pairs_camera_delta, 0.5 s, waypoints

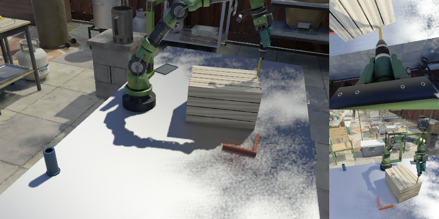R 444 -293 1277, 36 86 36, 33 -48 81, 39. Camera 745, 3 -86 -51

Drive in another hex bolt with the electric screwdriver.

position x=+0 y=+8 z=+5 grip=-39
